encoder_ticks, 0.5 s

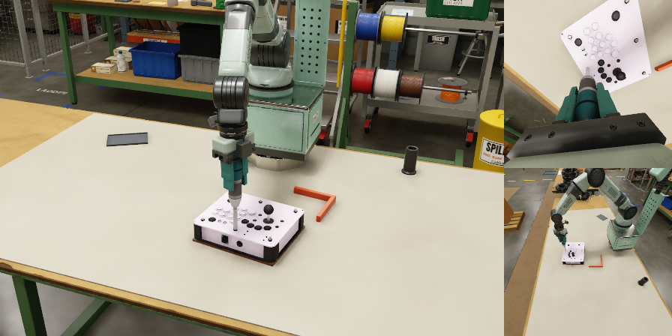R joints -5 45 6 88 -4 46 -53, 547 66 196, 2 4 -100, -90 43 0, 33. Camera 1645 509 829, -84 -31 -45, -34 94 0
1990,2563,2120,3044,2008,2569,1449,33

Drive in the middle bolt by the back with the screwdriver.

1990,2567,2120,3047,2010,2563,1451,0
